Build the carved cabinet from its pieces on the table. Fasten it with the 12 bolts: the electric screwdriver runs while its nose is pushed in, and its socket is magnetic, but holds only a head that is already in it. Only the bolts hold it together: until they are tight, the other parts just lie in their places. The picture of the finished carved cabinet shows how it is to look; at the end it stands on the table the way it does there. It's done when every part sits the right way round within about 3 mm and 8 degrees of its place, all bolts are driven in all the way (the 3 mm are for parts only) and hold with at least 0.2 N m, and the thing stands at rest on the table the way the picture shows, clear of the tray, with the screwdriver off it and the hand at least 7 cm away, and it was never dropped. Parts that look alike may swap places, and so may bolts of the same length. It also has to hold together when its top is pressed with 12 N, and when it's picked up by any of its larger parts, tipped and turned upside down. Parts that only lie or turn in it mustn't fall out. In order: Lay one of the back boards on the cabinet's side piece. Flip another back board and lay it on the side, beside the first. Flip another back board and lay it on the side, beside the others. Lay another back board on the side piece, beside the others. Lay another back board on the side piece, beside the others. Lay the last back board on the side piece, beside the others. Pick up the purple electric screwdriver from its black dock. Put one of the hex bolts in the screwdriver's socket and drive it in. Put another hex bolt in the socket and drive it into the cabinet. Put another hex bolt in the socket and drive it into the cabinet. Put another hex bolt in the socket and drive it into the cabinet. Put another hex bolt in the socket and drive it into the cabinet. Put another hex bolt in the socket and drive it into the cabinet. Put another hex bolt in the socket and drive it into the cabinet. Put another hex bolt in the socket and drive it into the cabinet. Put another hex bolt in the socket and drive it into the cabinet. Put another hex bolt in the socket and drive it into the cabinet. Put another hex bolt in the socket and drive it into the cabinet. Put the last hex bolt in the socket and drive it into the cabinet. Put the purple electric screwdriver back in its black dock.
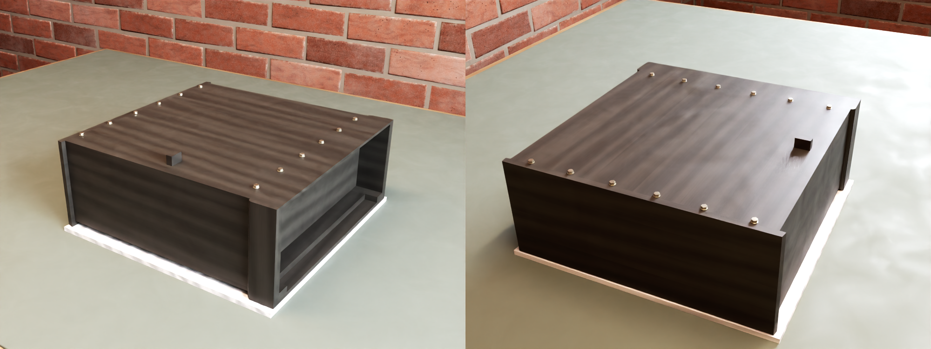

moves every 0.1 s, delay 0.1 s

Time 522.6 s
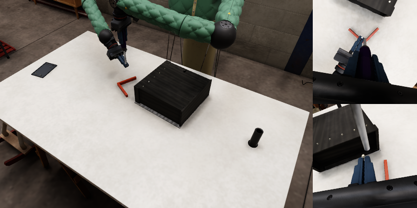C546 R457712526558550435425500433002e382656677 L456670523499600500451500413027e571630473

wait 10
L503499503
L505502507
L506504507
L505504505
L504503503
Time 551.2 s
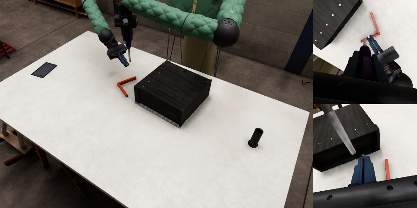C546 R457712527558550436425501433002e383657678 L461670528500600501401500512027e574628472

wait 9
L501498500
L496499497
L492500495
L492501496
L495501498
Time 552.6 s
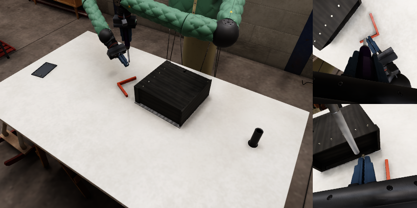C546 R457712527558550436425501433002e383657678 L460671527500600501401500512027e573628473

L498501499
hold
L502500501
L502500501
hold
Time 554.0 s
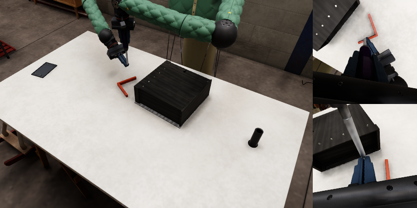C546 R457712527558550436426501433002e383657678 L458673526500600501400500508027e572629473

L501498501499472500500
L502498500500471500500e497503501
L502499500500470500500
L502498500500471500500
L501498501500471500500
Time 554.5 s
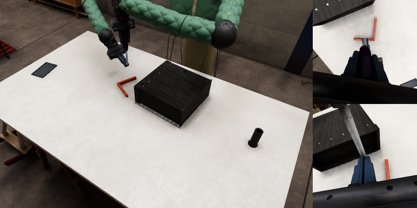C546 R457712527558550436425501433002e382658678 L458673526499600501408500460027e572630473

R501498501 L501498501500471500500
L501498501499471500500
L501497500499472500500
L501498500500475500500e497502502
L502498499500484500500
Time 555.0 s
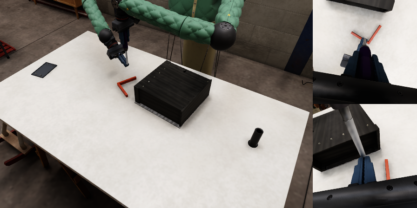C546 R457712527558550436426501433002e382658678 L458673527499600500439500421027e571632473

L502498500
hold
hold
hold
hold
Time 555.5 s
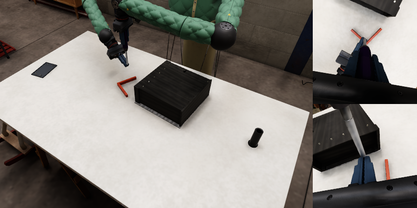C546 R457712527558550436425501433002e383657678 L458673526499600501451500413027e572632473

hold
L502498500499507500500
L502498500499516500500
L502498500499524500500
L502498500499528500500
L502498500499529500500
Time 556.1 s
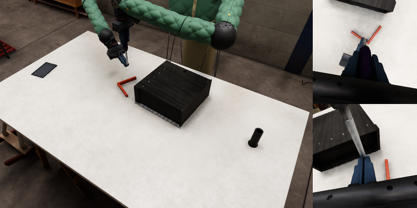C546 R457712527558550436425501433002e383657678 L458673526499600501435500424027e572631473

L502498500499529500500
L501498500499529500500
L501498501499529500500
L502498501499529500500e496497501
L502498501500529500500
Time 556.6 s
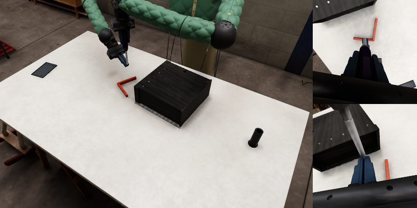C546 R457712527558550436425501433001e383657678 L458673526500600501406500466027e571631473

L502498500500528500500
R502498500 L502497500500526500500
L502497500499518500500
hold
hold
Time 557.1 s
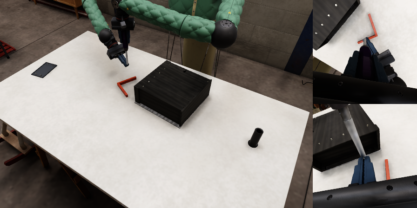C546 R457712527558550436425501433001e383657678 L458673526500600501401500511027e572629473

L501498501500500500500
hold
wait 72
L502497500
L504494501
L506490502
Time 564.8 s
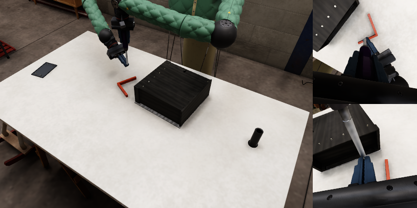C546 R457712527558550436425501433002e383657678 L458673527500600500401500512027e571629473

L508489504
L509491504
L507494503
hold
L502498501
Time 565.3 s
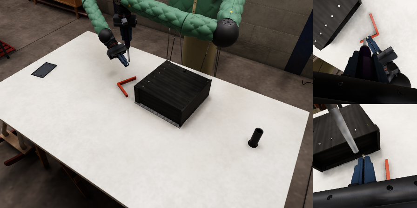C546 R457712527558550436426501433002e383657678 L460669528500600500401500512027e573628472

hold
hold
hold
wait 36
R502499500497500499500
R503499499494500496500
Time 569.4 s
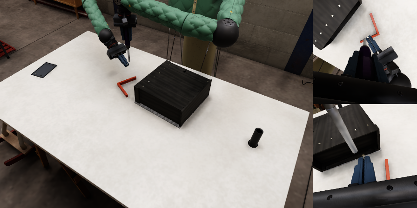C546 R457712527558550436426501433002e383657678 L461670528500600500401500512027e573628472

R504499499492500493500
R504499499490500490500
R503499499489500490500
R502499499488500490500
R502498498489500491500
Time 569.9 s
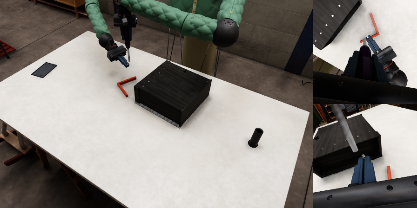C546 R458712527563533430426500433002e388669684 L461670528500600500401500512027e573628473

R502499499491501492500
R502499499494501494500
hold
hold
hold
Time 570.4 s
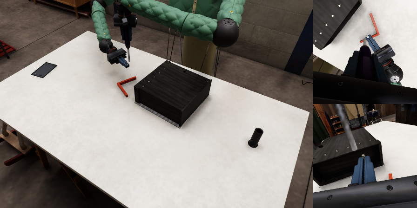C546 R458712526566516427426500433002e396684689 L461669528500600500401500512027e573628472

hold
R502498500
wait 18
L499499499
L495503497
L493505496
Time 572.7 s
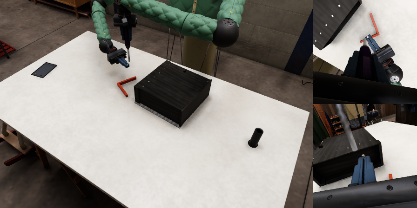C546 R458712526566516426425500433002e396684688 L460670528500600500401500512027e573628473

L495505497e494503502
L499502498
L501500500
L502499501
L502500502
